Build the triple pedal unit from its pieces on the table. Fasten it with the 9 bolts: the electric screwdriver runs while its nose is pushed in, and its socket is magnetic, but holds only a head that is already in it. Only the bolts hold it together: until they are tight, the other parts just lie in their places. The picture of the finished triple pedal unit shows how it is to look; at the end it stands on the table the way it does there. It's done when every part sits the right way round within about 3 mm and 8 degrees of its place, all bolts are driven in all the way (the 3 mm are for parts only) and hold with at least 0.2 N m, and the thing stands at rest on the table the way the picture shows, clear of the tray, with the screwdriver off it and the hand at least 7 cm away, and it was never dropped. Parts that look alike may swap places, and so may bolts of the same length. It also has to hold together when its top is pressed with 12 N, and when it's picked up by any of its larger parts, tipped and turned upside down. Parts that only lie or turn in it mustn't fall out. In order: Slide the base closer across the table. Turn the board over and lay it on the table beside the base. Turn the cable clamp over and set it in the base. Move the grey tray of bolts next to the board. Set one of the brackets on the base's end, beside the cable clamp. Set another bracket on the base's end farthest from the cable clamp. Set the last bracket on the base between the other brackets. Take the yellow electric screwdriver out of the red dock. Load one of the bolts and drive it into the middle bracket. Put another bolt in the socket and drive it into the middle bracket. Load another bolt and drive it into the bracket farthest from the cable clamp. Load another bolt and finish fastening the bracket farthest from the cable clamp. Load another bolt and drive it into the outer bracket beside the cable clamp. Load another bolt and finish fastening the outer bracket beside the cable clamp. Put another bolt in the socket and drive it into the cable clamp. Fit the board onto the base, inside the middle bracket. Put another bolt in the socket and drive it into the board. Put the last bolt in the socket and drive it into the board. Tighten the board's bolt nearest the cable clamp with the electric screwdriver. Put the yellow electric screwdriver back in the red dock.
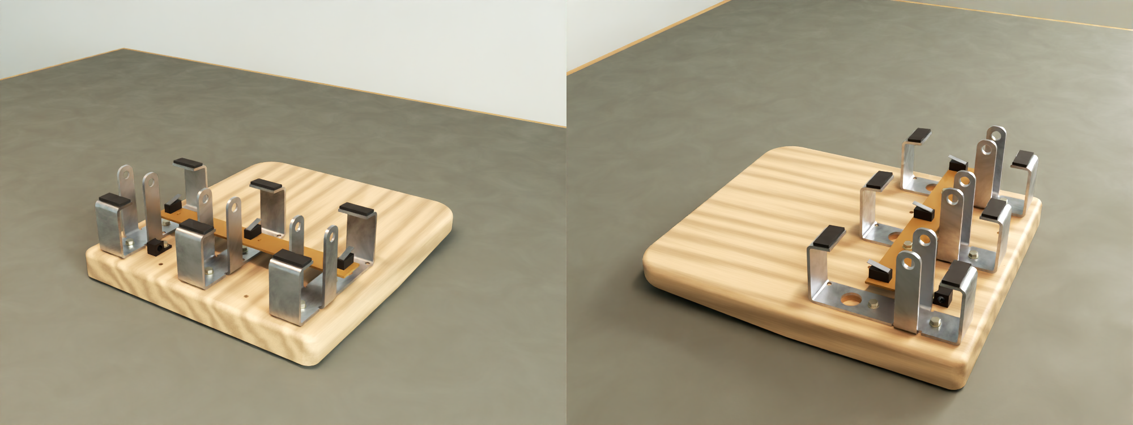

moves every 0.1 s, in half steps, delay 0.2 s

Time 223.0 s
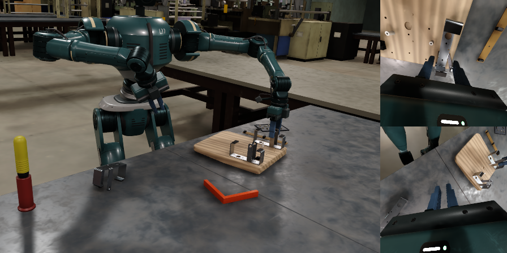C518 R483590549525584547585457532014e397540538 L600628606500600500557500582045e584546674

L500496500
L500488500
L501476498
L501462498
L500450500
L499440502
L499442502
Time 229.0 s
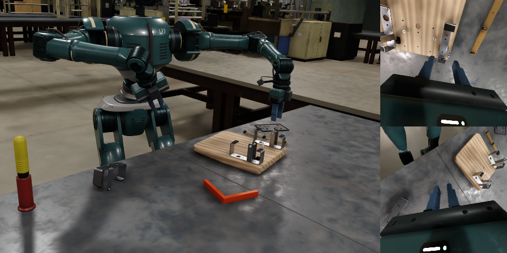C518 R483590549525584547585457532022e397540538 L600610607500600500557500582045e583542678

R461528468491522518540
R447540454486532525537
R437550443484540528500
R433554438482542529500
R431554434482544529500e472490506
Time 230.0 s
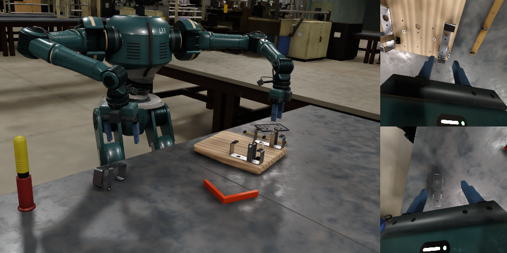C518 R455612524507599512597496477082e384539540 L600610607500600500557500582045e583542678

R466538468487522508500
R479532484492512505500
R494518494496506502500
R500508500
hold
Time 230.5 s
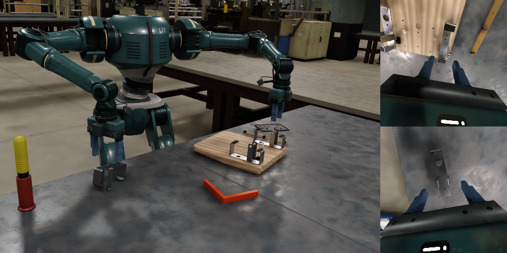C518 R446622515500600499590500456082e382540541 L600610606500600500557500582045e583541678

hold
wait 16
R500502500500500500472
R498506499
R498516499
R498530499
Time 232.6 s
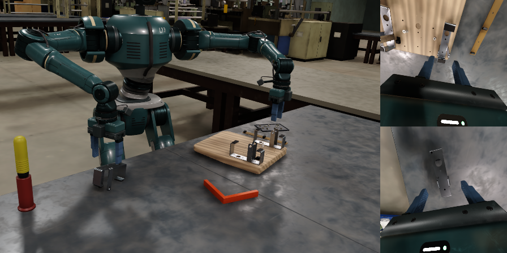C518 R446623515499600499589500455078e382540541 L600610607500600500557500582045e583541678

R498540499
R501540498
R500536500
R500528500
R499520502
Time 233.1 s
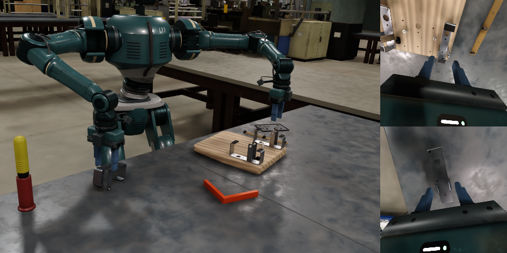C518 R446631514499600499589500455054e384544540 L600610607500600500557500582045e583541678

R500512500
hold
hold
R500500500500500500460
R500500500500500500460
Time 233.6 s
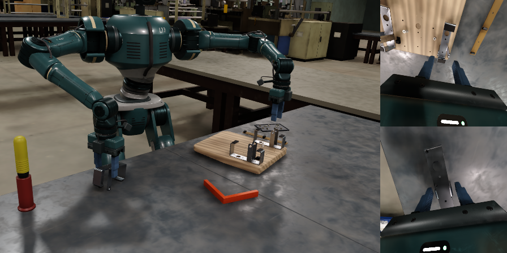C518 R446636514499600499589500455054e385546540 L600610607500600500557500582045e583541678

R500500500500500500460
R500500500500500500460
R500500500500500500490
R500500500500500500490
R500500500500500500490
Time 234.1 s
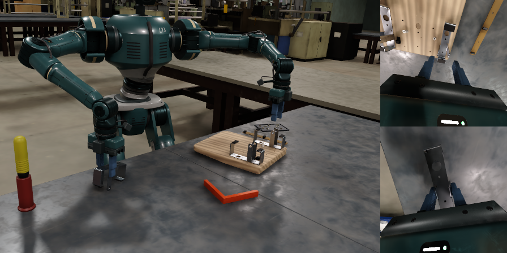C518 R446636514499600499589500455036e385546540 L600610607500600500557500582045e583541678

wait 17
R500498500 L498498499499500502509
R500494500 L493496496498498503500
R503484502501500498500 L480490490497496508500
R510468507504500493500 L458478477494492517500
R519454515510500485500 L435468468490486527500
R533448526518500471500 L418460461487484532500
R548446536524500459500 L410454456486482536500
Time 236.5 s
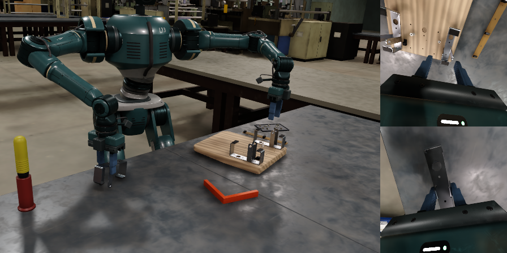C518 R447633515501600500589499455036e384545540 L596608604493600497554506584054e584541678

R557448544530500450500 L408450455488482540500
R561448549532500447500 L406450454489482543500
R560448551535500446500 L407450456489482543500e500496493
R558446550533500445500 L408448457490484541500
R559444548533500445500 L408446457492484542500
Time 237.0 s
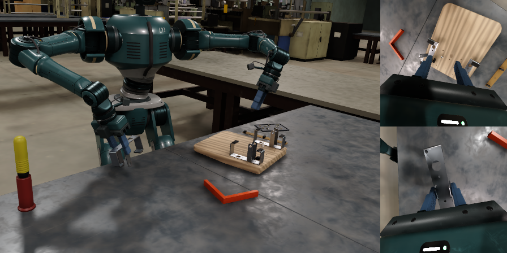C518 R457620524533592520586479453036e375547544 L575597594465592484536529589054e584541676

R557444549533500445500 L407446456493486543500
R558442547533500445500e497540508 L408446455493486543500
R556440546533500445500 L408446455493486543500e501504479
R556438546533500445500 L410444456495488544500
R553438546533500445500 L411444457495490544500
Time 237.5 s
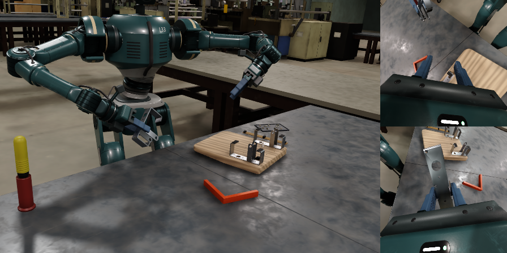C518 R475604538574551545567454442036e371556547 L547581581434568469505545589054e584542672

R549438546535500446500 L415452459496492540500
R547436545535500446500 L422464466497494531500
R548438543533500445500 L435482472499496521500e499506468
R546442539531500449500e549576520 L450498477500498512500
R538450534529500455500 L466504483500498504500
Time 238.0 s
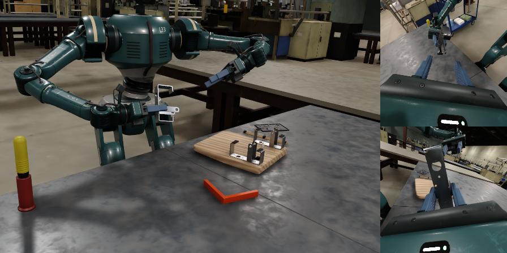C518 R489588551585494552541447426036e376573550 L524568569417539461480546587054e584545664

R529460526521500464500 L480506490
R517478518514500478500 L491508496
R509486508507500490500
R502494504502500497500
R502498501 L500500500
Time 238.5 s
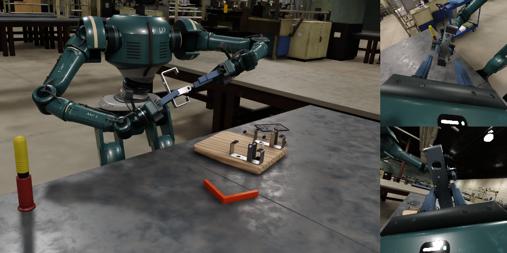C518 R497577558576454546523452415036e387589556 L515569566416535459477544586054e583544659

hold
hold
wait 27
L498502499
L495504497499502502500
L484510492
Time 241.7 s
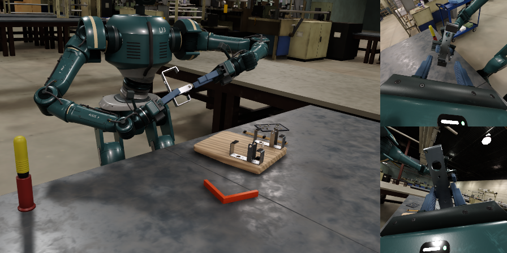C518 R498576559574451546522454414036e388590556 L515569565416535459477545586054e583544659

L472516489
L465518487502502501500
L465516484
L471512486
L479510489
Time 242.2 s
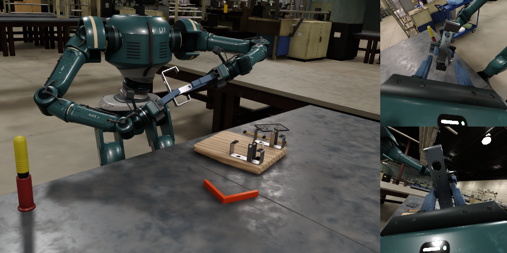C518 R498576559574451546522454414036e388590556 L509572563414534461478544587054e582546654

L487506494
L493504496
hold
hold
L500500500500500500460
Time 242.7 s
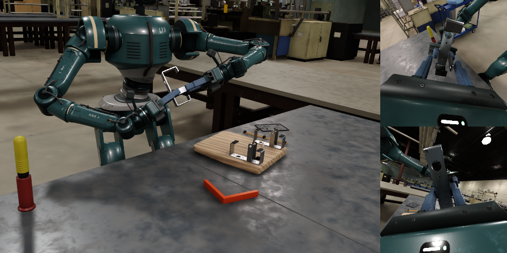C518 R498576559574451546522454414036e388590556 L505574560415534461478544587054e581547650

L500500500500500500460
L500500500500500500460
L500500500500500500460
L500500500500500500490
L500500500500500500490
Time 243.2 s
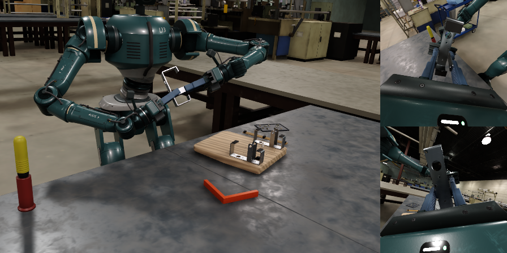C518 R498576559575451545522454414036e388590556 L505575560414534461478544587036e581548650

L500498500500500500490
hold
hold
L500500500
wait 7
R500500500500500500515
R500500500500500500513
hold
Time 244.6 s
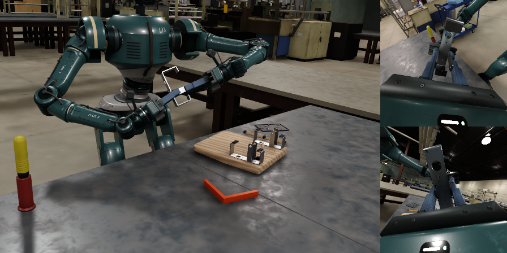C518 R498576559575451545522454414036e388590556 L505575560415534461478544587036e581548650

hold
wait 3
R497502498
R492506495
R482512488
R470518483e484492499
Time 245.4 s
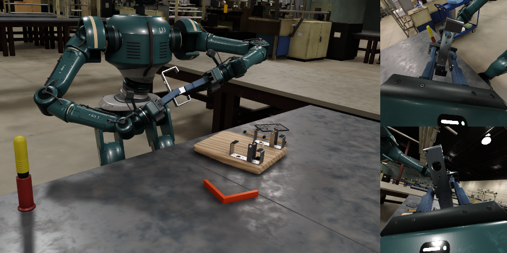C518 R498576559575451545522454414049e388590556 L505575560415534461478544587036e581547650

R465522480
R464522479
R472520484
R482512488
R492504495
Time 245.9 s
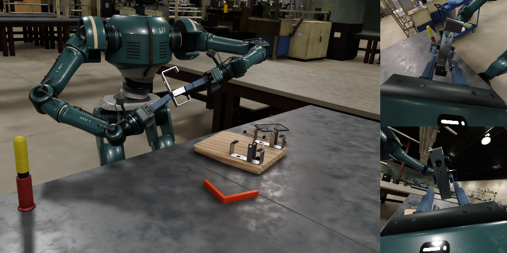C518 R491580554575451545522454414049e383588557 L505575560415534461478544587036e581547650

hold
hold
hold
R500500500
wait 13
R497500498498500503500 L508500503499500497500
R491500492492500509500 L520500506498500492500
R481500485485500519500 L540502512500504481500
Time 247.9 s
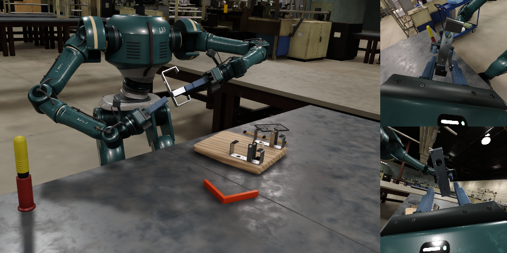C518 R488582553575451545522454414049e382588557 L505575560415535461478544587036e581547650

R468502479478500531500 L562504519502506471500
R456504469471502541500 L584506525502508461500
R451504466466502545500 L596510531503510454500
R453504465467500543500 L605510532504512453500
R460502469474500536500e468434491 L610508533505514451500e501464520
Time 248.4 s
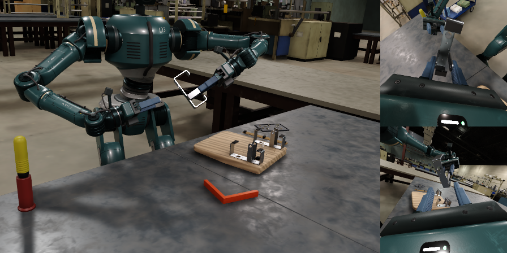C518 R480583547584482551534445424049e373577554 L520576565425556465495547588036e583541655

R473500480482500524500 L610508533507516452500
R485500490490500512500 L610508533509516453500
L610508533509518453500
L608508532510518454500e496474502
R502498501500498500500 L598516530511516457500
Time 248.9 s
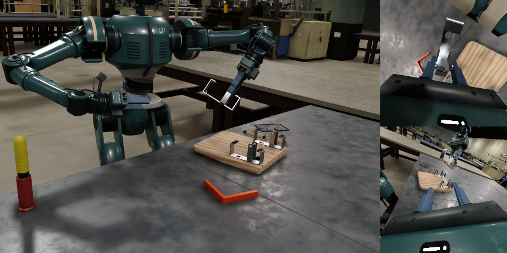C518 R472583541585511551548442434049e365563552 L550578574453585478526537589036e583533660

L584528528511516464500
R500500500 L566548523508514472500
L549566517507510478500
L537576512506508483500
L534580510506506487500
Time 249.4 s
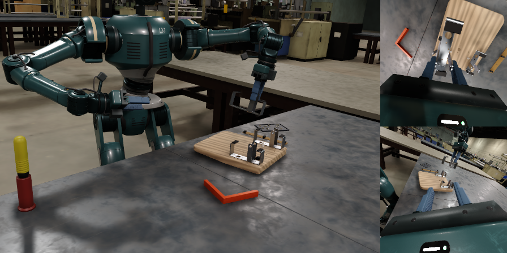C518 R472583541585511552548442434049e365563552 L571584581480597491546518587036e582530661

L534582510506506487500e500516488
L535580508506506487500
L533578507506506487500
L531574508505506489500
L522566510503506492500
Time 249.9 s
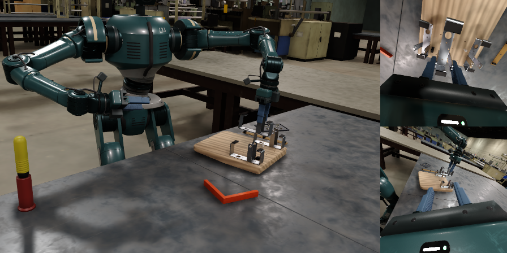C518 R472583541585511552548442434049e365563552 L582608584494600498554505584036e583535658

L515554507502502494500
L507540504
L502528501
L500516500
L500506500
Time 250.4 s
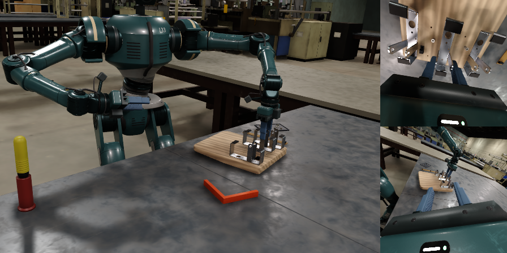C518 R472583541585511552548442434049e365563552 L586624585500600500556500583036e583541655

hold
hold
hold
hold
hold
hold
L500500500
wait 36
L499502502
L499506502500502500500
L500508500
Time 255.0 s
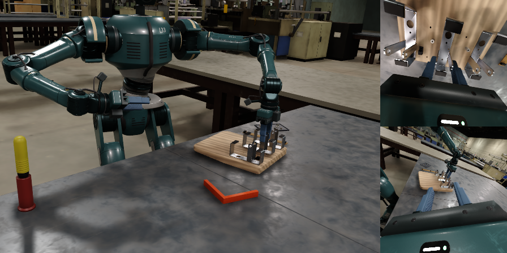C518 R472583541585511552548442434049e365563552 L586626585500600500557500582036e582542654

L500508500
L500508500
L500506500
L500504500
hold
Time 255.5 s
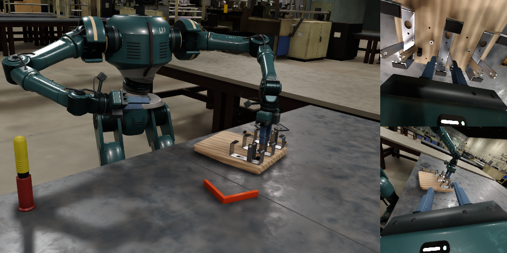C518 R472583541585511552548442434049e365563552 L586628585500600500557500582036e582543654

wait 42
L502500501
hold
hold
hold
L502502501
hold
hold
hold
hold
hold
hold
hold
hold
hold
L502502501501500498500
hold
hold
hold
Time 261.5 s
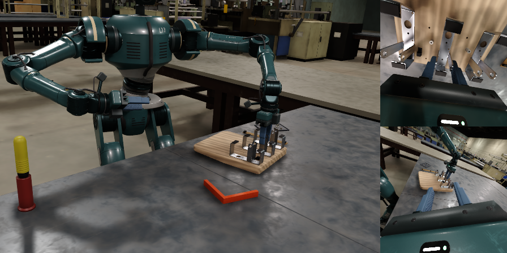C518 R472583541585511552548442434049e365563552 L586628586500600500557500582036e582543654

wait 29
L500502500501500498514
L500502500501500498509
hold
L501500498498502499500
hold
hold
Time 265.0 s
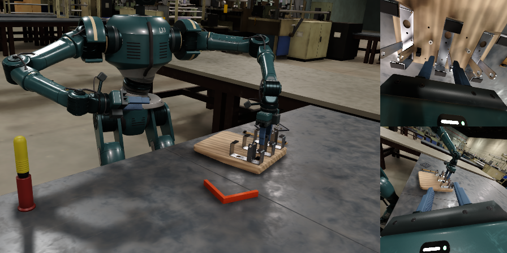C518 R472583541585511552548442434049e365563552 L586628586501600501557499582045e582543654

L500496500
L500488500
L500476500
L499460502e500478507
Re500498500 L497450501
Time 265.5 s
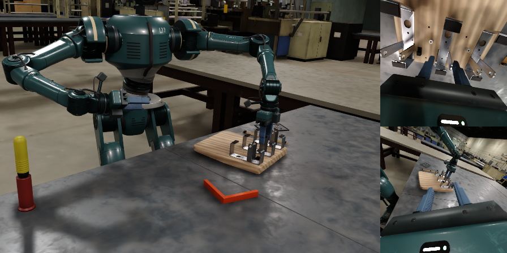C518 R472583541585511552548442434049e365563552 L586627586501600500557499582045e582543654

L498442499e501476510
L499444497
L500460500
L500472500
L500488500
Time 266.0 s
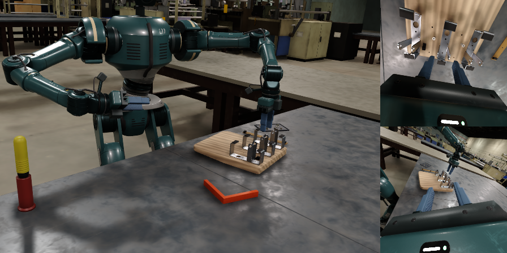C518 R472583541585511552548442434049e365563552 L586613586501600500557500582045e583537657

hold
hold
L500500500
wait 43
R500500500500500500515
R497500498501502503500
R491500492500502507500
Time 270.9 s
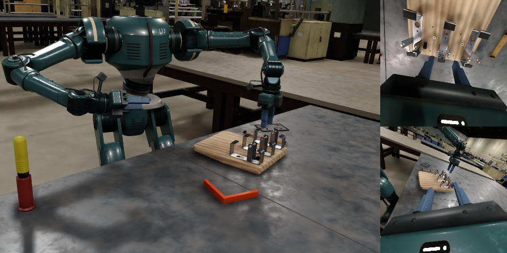C518 R472583541585511552548442434049e365563552 L586611586501600500557499582045e583536658

R475500479502502518500
R457502463504504531500
R440504449505508544500
R426506441506510554500
R421506435505514558500
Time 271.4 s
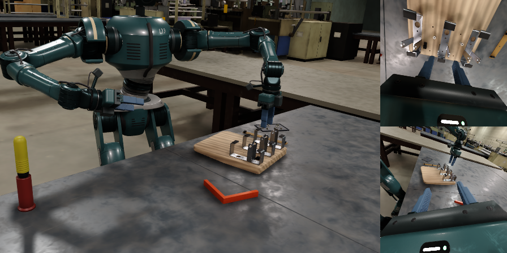C518 R467583537584522551554450432064e363559552 L586611586501600500557499582045e583536658

R417506432504518557500
R414504430504520557500
R412504429501522558500e504464493
R414502430499526557500
R413500432497528556500
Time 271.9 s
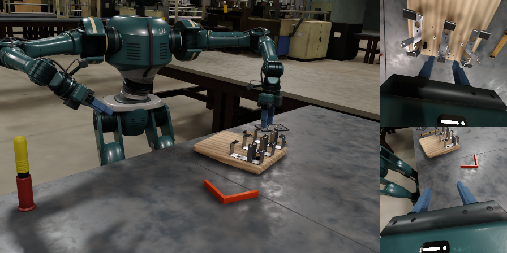C518 R444584517567563540559487421064e360549553 L586610586501600500557499582045e583536658

R412502434495530552500
R413502432494530551500
R413502432489532550500
R416502431487534549500
R416502431484536547500
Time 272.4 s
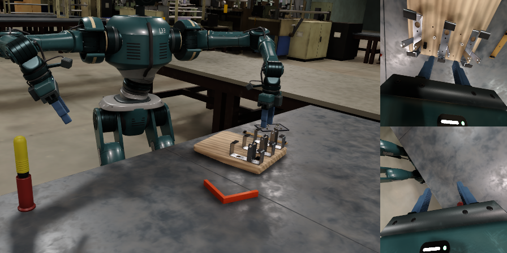C518 R420584499537590522535508407064e362542551 L586611586501600500557499582045e583536658

R417502432483534544500e517478492
R430504446484528535500
R448508459485520526500
R469512475490512515500
R487508487496504507500
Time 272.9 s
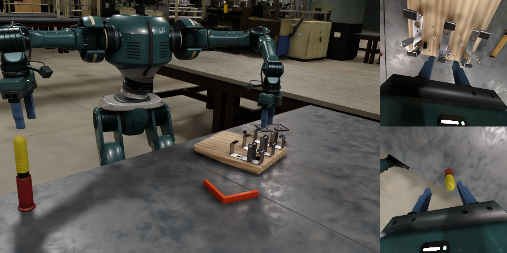C518 R400585482505600503503503400064e366537548 L586611586501600500557499582045e583535657

R496506495
R501502498499500502500
hold
R502500501
hold
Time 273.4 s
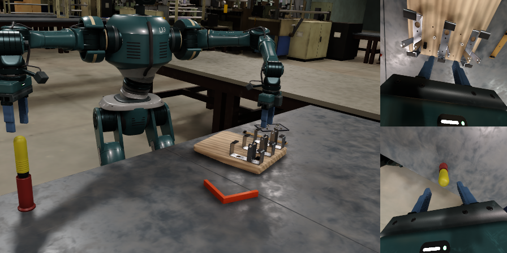C518 R397586479499600500499500400064e367537548 L586611586501600500557499582045e583535657

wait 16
R500500500500500500484
R500506500
R499514497
R499530497501500498500
R501546498
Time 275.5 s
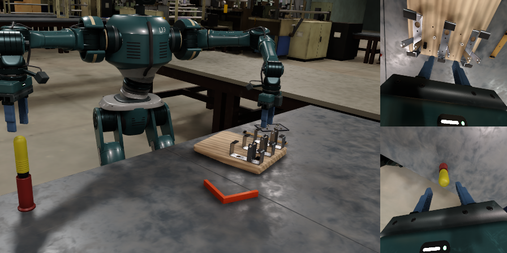C518 R397587480499600499499499400053e367538548 L586611586501600500557499582045e583535657

R501560498
R500564500
R500566500
R502564501
R502554501
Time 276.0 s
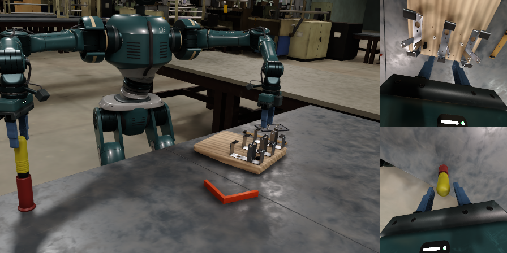C518 R397600479500600500499500400048e367542548 L586611586501600500557499582045e583535657

R502542501
R500526500
R500514500
R500506500
hold
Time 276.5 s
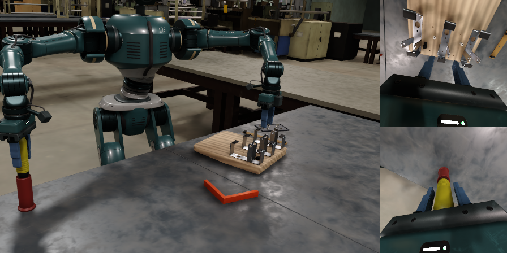C518 R397612479500600500499500400048e368546547 L586611586501600500557499582045e583535657

R500500500500500500460
R500500500500500500460
R500500500500500500460
R500500500500500500463
hold
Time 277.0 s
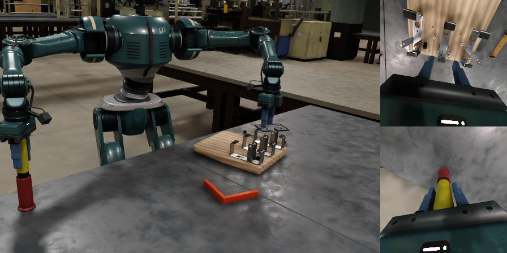C518 R397613479500600500499500400037e368547547 L586611586501600500557499582045e583535657

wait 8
R500496500
R500490500
R498476499
R498458499
R500442500
R502430501
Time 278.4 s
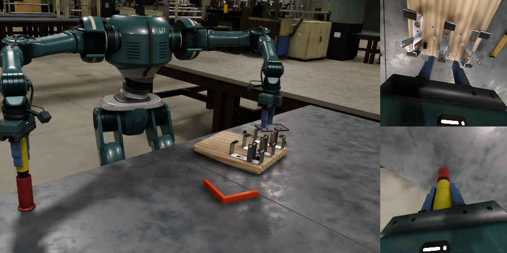C518 R397611479500600500499500400033e368546547 L586611586501600500557499582045e583535657

R502422501
R500418500
R500418500
R502420501
R502438501499500502500
